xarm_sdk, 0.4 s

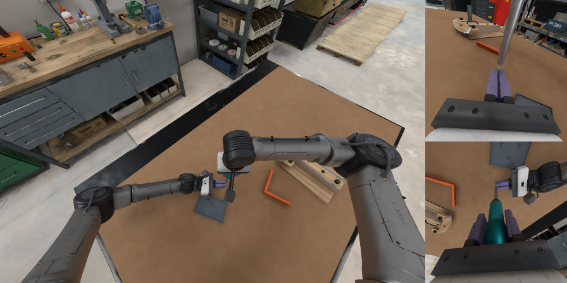R 390 -62 282, 2 0 -100, -1 100 0, 34. L 389 -49 76, 0 -99 -13, -100 0 0, 2. Base. Head 0 60. Camera 227 0 768, 50 0 -87, 0 -100 0
right.set_servo_cartesian([390.1, -61.7, 281.7, 179.7, 1.4, -179.7])
right.set_gripper_position(308)
left.set_servo_cartesian([389.5, -49.4, 75.9, 178.1, -82.3, -88.1])
left.set_gripper_position(16)
base.move(0.0, 0.0, 0.0)
head.move(0.1, 59.9)

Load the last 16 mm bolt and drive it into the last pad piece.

right.set_servo_cartesian([390.1, -60.2, 276.6, 179.8, 1.4, -179.7])
right.set_gripper_position(0)
left.set_servo_cartesian([389.7, -49.4, 76.0, 178.2, -82.3, -88.2])
left.set_gripper_position(4)
